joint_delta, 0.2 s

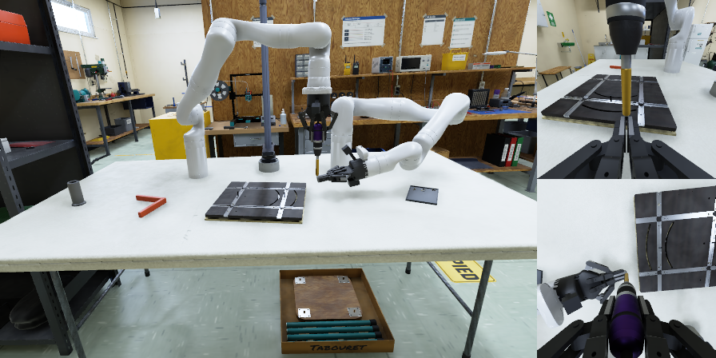R joints 40 51 -52 57 38 87 85, 356 183 231, 0 -1 -100, -23 -97 1, 31. L joints -72 92 -58 120 5 37 117, 356 207 73, 1 -97 -22, -100 -1 0, 2. Camera 1373 41 430, -94 -3 -33, -2 100 -4

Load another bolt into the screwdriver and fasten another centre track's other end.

R498502491499507504546490 L499501500499500501500498
